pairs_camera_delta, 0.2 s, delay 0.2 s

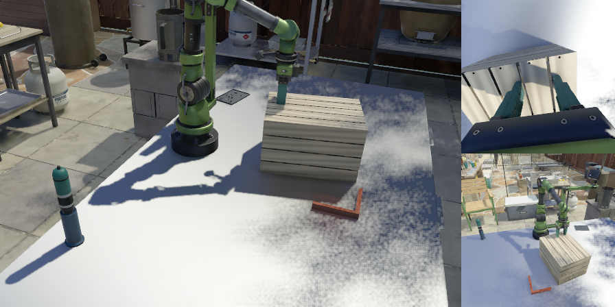R 172 -191 1383, -4 86 52, 15 -51 85, 55. Camera 745, 3 -86 -51

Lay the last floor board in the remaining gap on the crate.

position x=+0 y=-5 z=-4 rotation rx=+0.0 ry=-0.3 rz=+0.4 grip=+1
